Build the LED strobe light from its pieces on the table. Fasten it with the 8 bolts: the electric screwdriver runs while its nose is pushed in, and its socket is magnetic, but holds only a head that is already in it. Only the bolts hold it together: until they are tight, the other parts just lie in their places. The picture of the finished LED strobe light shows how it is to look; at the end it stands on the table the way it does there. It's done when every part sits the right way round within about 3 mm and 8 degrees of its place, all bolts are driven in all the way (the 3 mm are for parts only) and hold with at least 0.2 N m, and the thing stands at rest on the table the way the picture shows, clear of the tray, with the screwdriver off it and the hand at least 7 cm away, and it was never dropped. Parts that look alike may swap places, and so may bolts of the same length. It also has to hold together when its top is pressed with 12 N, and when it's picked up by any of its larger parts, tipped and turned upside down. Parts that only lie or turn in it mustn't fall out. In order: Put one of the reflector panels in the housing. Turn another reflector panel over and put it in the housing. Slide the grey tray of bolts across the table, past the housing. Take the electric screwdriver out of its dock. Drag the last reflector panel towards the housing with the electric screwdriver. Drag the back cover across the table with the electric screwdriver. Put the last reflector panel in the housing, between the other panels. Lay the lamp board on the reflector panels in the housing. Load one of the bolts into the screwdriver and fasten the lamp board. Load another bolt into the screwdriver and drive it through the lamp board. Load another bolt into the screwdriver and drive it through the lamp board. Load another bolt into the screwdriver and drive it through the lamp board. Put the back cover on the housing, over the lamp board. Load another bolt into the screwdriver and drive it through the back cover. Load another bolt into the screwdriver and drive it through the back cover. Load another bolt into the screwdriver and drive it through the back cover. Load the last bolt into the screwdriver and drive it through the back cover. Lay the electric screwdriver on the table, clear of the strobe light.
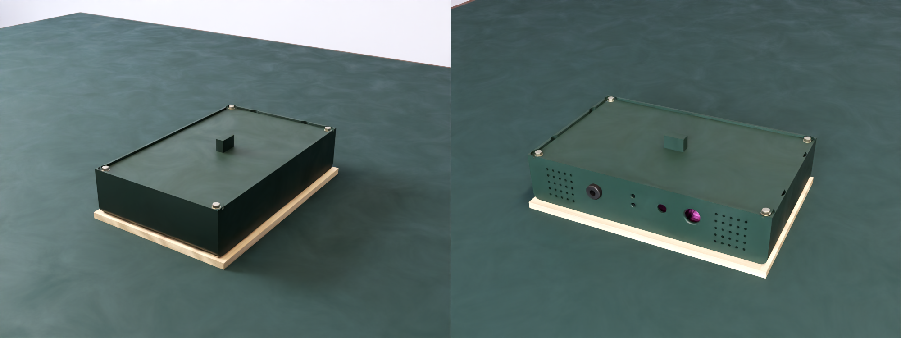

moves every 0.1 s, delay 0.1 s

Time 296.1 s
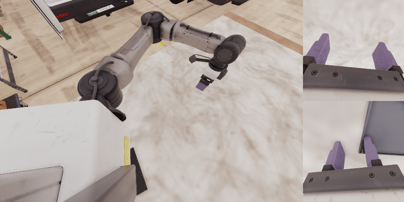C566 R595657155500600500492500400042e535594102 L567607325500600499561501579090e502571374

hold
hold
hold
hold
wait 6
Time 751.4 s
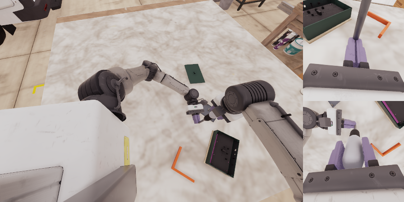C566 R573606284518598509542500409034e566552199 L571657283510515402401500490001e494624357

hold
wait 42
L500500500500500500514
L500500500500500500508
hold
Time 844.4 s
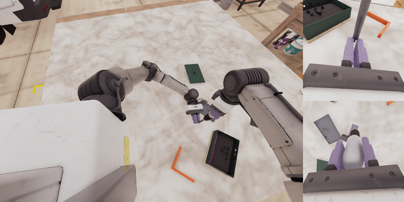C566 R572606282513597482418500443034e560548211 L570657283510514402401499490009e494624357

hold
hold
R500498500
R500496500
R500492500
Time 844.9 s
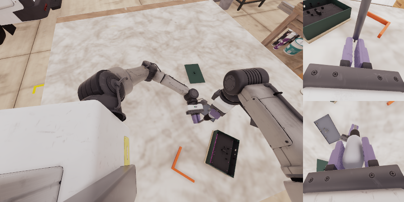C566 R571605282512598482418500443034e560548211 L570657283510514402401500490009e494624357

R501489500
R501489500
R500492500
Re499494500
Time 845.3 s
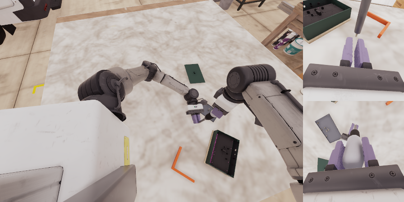C566 R571602282512598482418500443034e560546210 L570657283510514402401500490009e494624357

R500498500
hold
hold
hold
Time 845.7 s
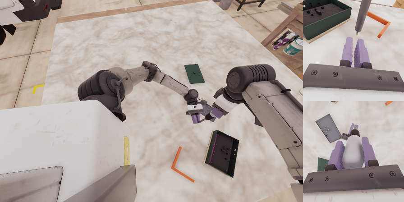C566 R571602282512598482418500443034e560546211 L570657283510514402401499490009e494624357

hold
hold
hold
hold
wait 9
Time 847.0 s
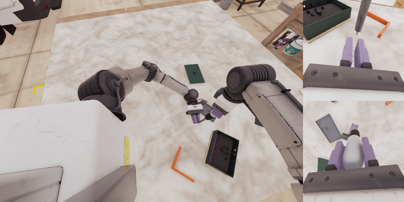C566 R571602282512598482418500443034e560546211 L570657283510514402401500490009e494624357

hold
hold
hold
hold
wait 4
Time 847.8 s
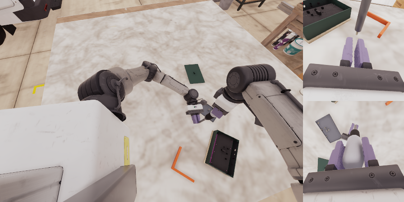C566 R571602282512598482418500443034e560546211 L570657283510514402401500490009e494624357

hold
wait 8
R501499497
R503499493
R508500484
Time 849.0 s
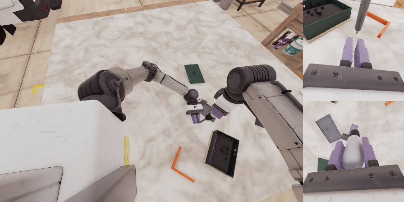C566 R572602281512598482418500443034e560546210 L570657283510514402401500490009e494624357

R514501475
R518502467 L503499496502500500500
R520503463e511498465 L507497492504500500500
R522503461 L513495484509500501500
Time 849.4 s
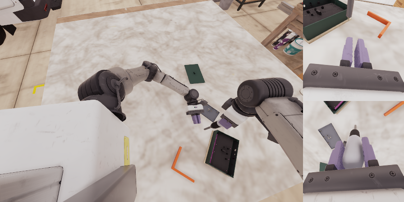C566 R578603270513598482418500443034e564546200 L571657282510516402401500490009e494624357

R522501461 L519493475515500502500
R521501460e506498463 L524491468519500502500
R520502461 L526490465521500502500
R521502461 L526489464521500502500
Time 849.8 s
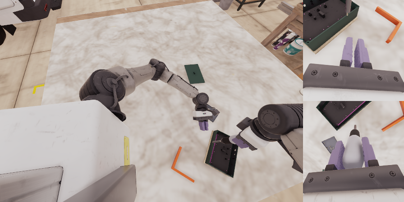C566 R587605252512598482418500443034e568545184 L579654271509538408401499490009e505619355

R521501460 L526489465522500502500
R520501459e500499464 L526489466522500502500
R519502460 L526488465521500502500
R519503461 L522490469518499502500
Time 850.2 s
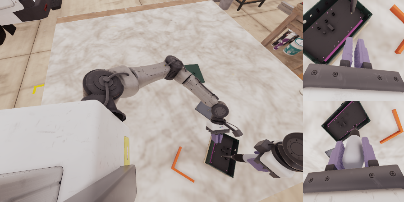C566 R596606233512598482418500443034e568546165 L591649254507568427400499490009e531603343

R519505461 L517492476515499501500
R514510470e498504477 L511495486510500501500
R508516484 L505497494
R503514495 L502499499501500500500
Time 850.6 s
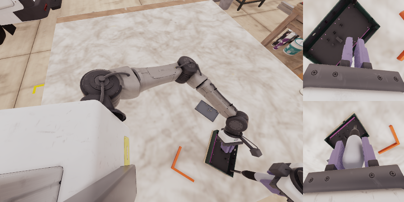C566 R602609221512598482418500443034e568548156 L596647247506578438401499490009e539597335

R500508499
hold
hold
hold
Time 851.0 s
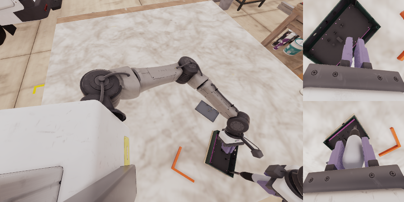C566 R603613220512598482418500443034e568550155 L597647246506579439401499490009e540597334

hold
hold
L500500500
hold
hold
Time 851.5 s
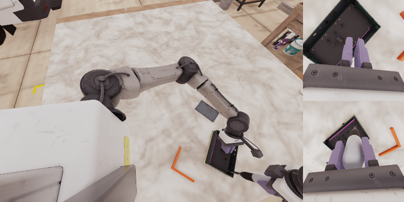C566 R603613220512598482418500443034e568550155 L597647246506579438401499490009e540597334

hold
hold
hold
hold
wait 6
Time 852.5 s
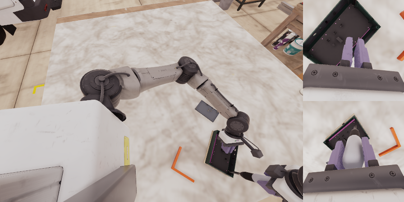C566 R603613220512598482418500443034e568550155 L597647247506579438401499490009e540597334

hold
hold
hold
hold
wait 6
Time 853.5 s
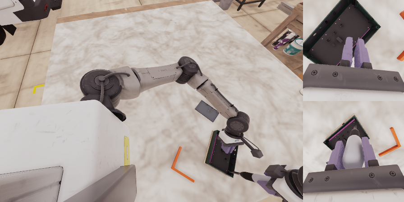C566 R603613220512598482418500443034e568550155 L597647246506579438401499490009e540597334

hold
hold
hold
hold
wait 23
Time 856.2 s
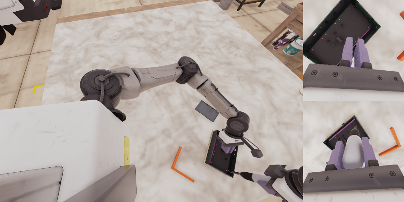C566 R603613220512598482418500443034e568550155 L597647246506579438401499490009e540597334

hold
hold
hold
hold
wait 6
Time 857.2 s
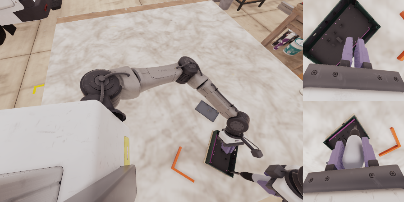C566 R603613220512598482418500443034e568550155 L597647246506579438401499490009e540597334

hold
hold
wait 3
R500501499 L500501499
R499504497 L501504497
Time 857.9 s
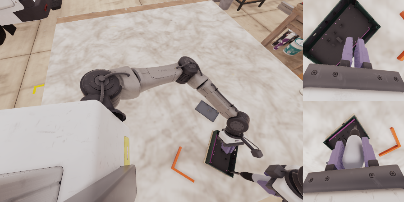C566 R603613220512598482418500443034e568550155 L597647246506579438401499490009e540597334

R498508495 L502508492
R497510493 L502514486e506505487
R497510494 L502520482
R498508497 L503525480
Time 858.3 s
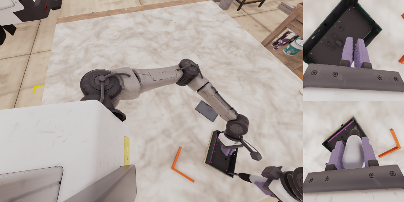C565 R602616218512598482418500443034e568551153 L597650243506579438401499490009e541598331

R500505500 L502526483
R501503500 L501524490
R501502501 L500518496
R500501501 L500511500
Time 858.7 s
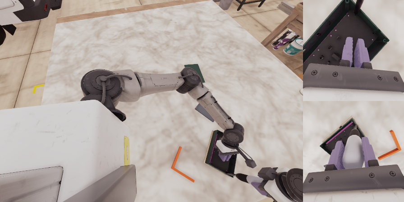C566 R601619217512598482418500443034e568553153 L598660236506579438401499490009e542604323

R499501501 L501504500
R500501500
R500501499
R500501500 L500500500
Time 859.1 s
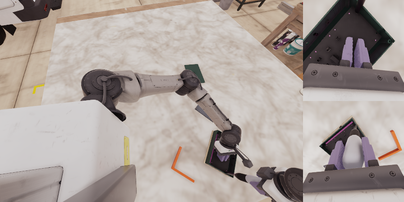C566 R601620218512598482418500443034e568554153 L598663236506579438401499490009e542606322

hold
hold
hold
hold
hold
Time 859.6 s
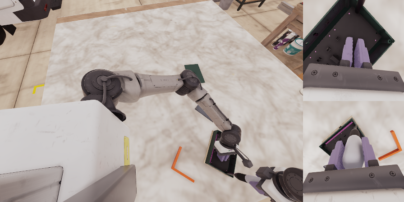C566 R601620218512598482418500443034e568554153 L598663236506579438401499490009e542606322

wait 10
R501500500
R501502500
R500503500
R500504500
R500504500
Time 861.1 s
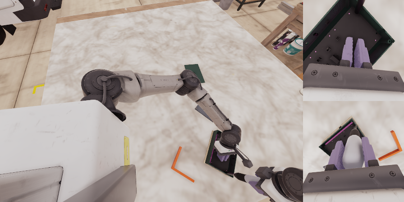C566 R601621218512598482418499443034e569554153 L598663236506579438401499490009e542606322

R500504500
hold
hold
R500503499
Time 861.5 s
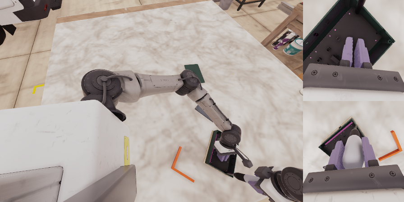C566 R601622218512598482418499443034e569555153 L598663236506579438401499490009e542606322

hold
hold
R500504500
hold
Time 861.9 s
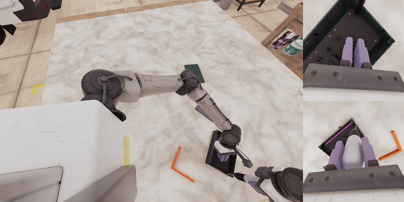C566 R601622218512598482418499443034e569555153 L598663236506579438401499490009e542606322

hold
hold
L500501500
L500502500
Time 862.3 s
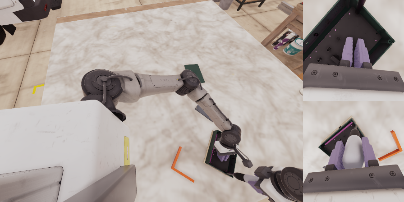C566 R601622218511598482418499443034e569555153 L598663236506579438401499490009e542606322

L499502500
R500504500 L499502500
hold
Re500499500 L500502501
